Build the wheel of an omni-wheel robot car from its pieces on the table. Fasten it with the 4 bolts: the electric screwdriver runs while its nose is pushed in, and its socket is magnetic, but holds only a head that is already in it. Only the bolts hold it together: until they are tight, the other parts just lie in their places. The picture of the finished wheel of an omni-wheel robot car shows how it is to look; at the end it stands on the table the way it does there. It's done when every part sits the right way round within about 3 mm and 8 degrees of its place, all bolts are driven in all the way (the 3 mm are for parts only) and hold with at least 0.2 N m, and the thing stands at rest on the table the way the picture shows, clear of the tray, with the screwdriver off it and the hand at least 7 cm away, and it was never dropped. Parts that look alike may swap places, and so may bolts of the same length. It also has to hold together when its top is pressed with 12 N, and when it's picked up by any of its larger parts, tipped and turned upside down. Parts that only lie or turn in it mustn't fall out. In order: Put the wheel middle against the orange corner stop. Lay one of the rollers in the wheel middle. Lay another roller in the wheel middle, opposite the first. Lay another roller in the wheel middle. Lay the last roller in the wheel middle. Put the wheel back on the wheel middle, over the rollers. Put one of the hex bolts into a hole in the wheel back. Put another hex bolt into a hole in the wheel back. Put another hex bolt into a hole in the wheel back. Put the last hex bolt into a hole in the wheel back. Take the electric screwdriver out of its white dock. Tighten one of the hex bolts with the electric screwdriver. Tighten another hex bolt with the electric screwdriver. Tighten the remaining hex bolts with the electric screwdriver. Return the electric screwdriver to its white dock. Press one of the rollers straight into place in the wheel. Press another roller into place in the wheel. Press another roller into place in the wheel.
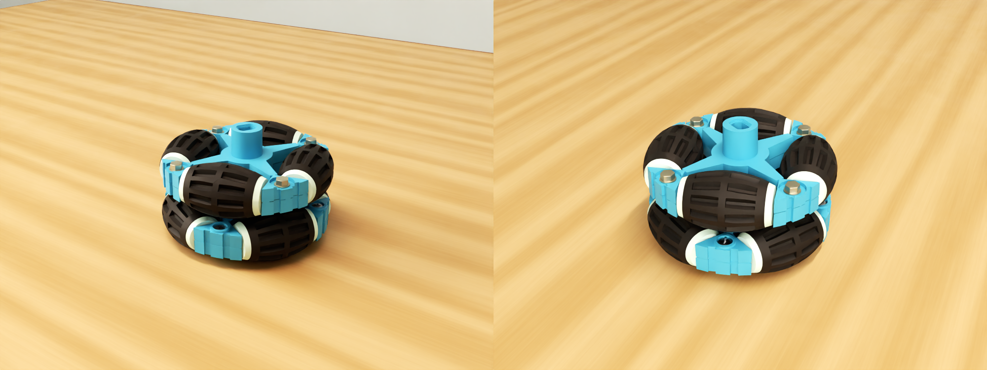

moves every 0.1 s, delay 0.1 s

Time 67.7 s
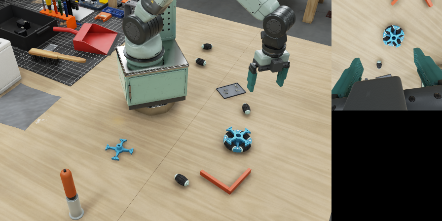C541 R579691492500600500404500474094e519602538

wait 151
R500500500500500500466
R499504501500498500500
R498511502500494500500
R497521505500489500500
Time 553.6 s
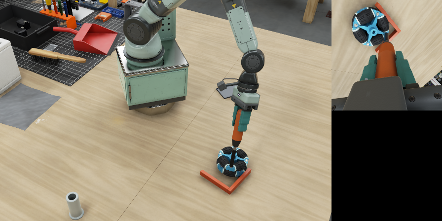C541 R560724479486592463530468410033e533609542

R502484500
R502489499
R501496500
hold
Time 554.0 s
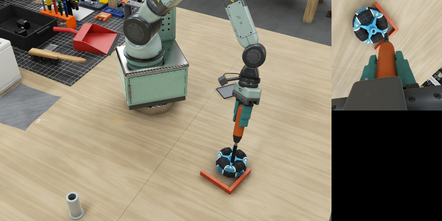C541 R560719479486592463530468410033e530607543

hold
hold
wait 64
R494498498499502499500
R485496495500506497500
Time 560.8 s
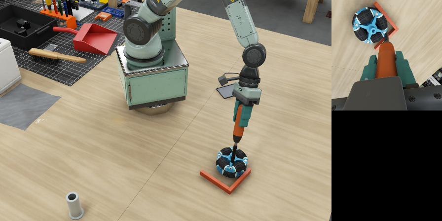C541 R560719479486592463530468410033e530607543

R474496491501511495500
R466496487501514494500
R458496485501517493500
R456495485501519492500
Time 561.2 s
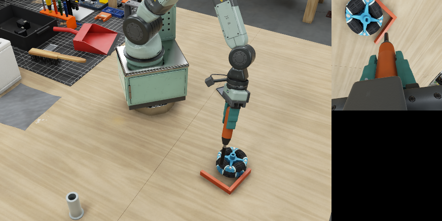C541 R548718475487593466511467406033e525604541

R453494484501521492500
R451494483501522492500
R451494482501522493500
R451494482501521493500
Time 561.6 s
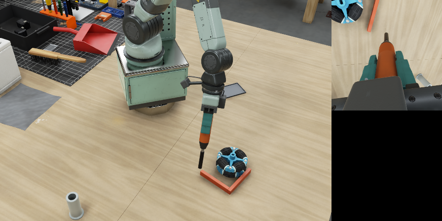C541 R530716469489595471482469407033e514600536

R452494483502521493500
R452493483502521493500
R454494483502521494500
R453496482502521494500
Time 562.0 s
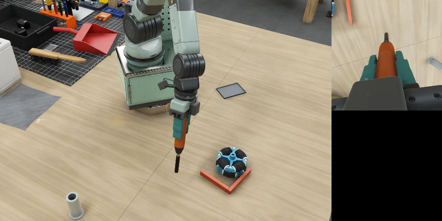C541 R510714461491597477451475417033e503599530

R453497481502522494500e482504484
R454496481502522494500
R454495481502522495500
R454495481502521496500
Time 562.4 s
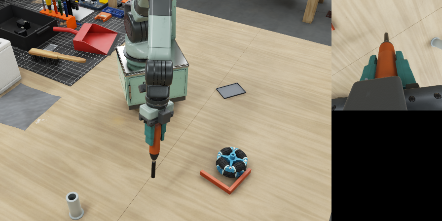C541 R487712453494598483422485439033e494600524

R453494480502522496500
R455493481502522496500
R454493482503522496500
R453494483503522496500
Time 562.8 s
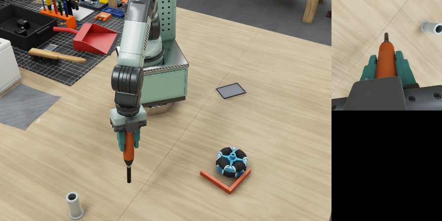C541 R468710444495599489406492467033e486604516

R452495483503522497500
R449494482503522497500
R451494481503522498500
R450494481503522498500
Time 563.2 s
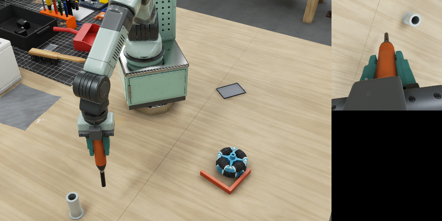C541 R450708438498600495400497495033e478610508

R456495484503520498500
R462494487502517499500
R470495489502514500500
R476496491502511500500
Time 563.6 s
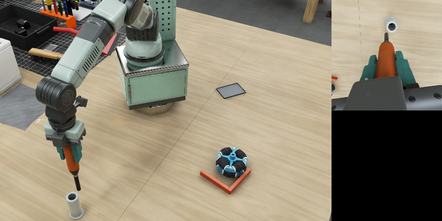C541 R429706431500600500404500527033e468621499

R486497495501507500500
hold
hold
R500499500
hold
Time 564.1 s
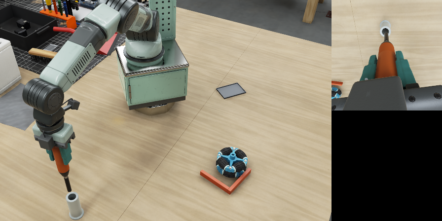C541 R424705429500600502406499535033e464625496

R500499500500500499500
hold
hold
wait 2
R500504500
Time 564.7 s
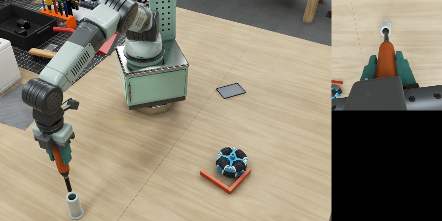C541 R424705429501600502406500535033e464625496

R500511499
R501521499
R501530499
R500535500500500499500
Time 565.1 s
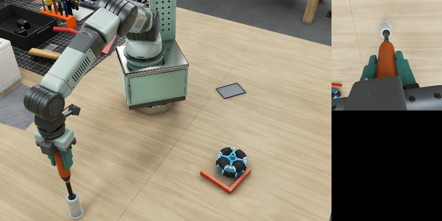C541 R424712428501600502406500535033e464627495

R500535501
R500532501
R501528500
R500521500
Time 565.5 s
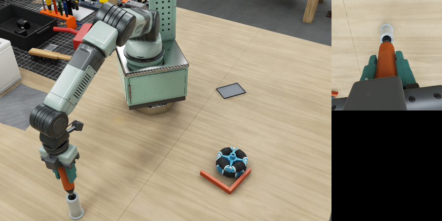C541 R424727429501600502406501535033e462633491

R500515500
R500510500
R500509499
R500507500
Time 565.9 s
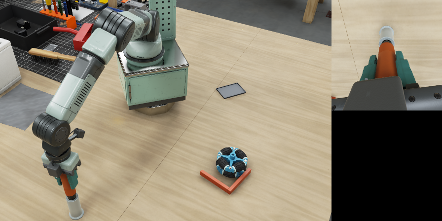C541 R424733429501600502406501535033e461637490

R500503500
hold
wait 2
R500500500500500500519e495499502
R500501500
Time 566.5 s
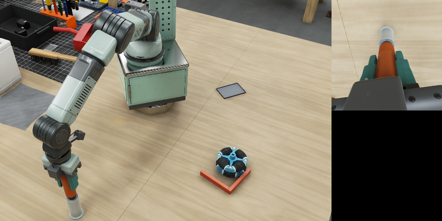C541 R424735429502600502406501535033e461638489

hold
hold
hold
hold
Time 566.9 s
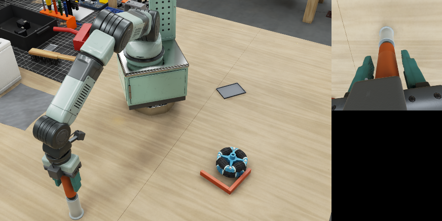C541 R424735429501600502406501535052e460638490

hold
R500495500
R500488500
R500476500
R500465501
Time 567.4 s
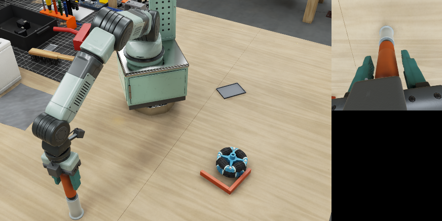C541 R424733429502600502406501535052e460636490

R500458500
R500459499
R500467499
R500477500
